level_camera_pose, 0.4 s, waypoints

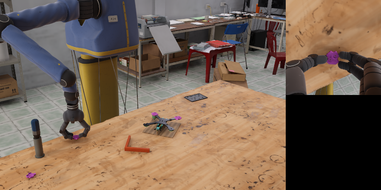R -374 872 1503, 0 100 1, -100 0 -9, 29, tips 0 -28 158, 15 24 160, -15 24 160. Base. Camera 893, 0 38 93, 100 0 0
R407718626500600501400500491029t500500500i500500500m500500500 B500500500

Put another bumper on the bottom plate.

R417704628500600501401500488014t500503499i500497499m500497499
